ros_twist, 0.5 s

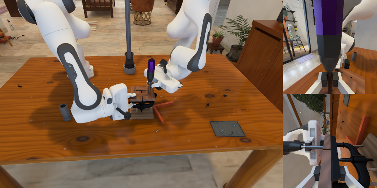R 497 14 133, -35 94 0, 0 0 -100, 34. L 471 102 206, 58 -81 5, -82 -58 2, 11. Camera 1118 3 669, -78 6 -63, 7 100 1

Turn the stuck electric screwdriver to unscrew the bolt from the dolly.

right_twist: {linear: {x: 0.000, y: 0.000, z: 0.000}, angular: {x: 0.00, y: 0.00, z: 0.00}}
right_gripper: {position: 0.000}
left_twist: {linear: {x: 0.001, y: 0.000, z: 0.000}, angular: {x: 0.01, y: 0.00, z: 0.00}}
left_gripper: {position: 0.024}
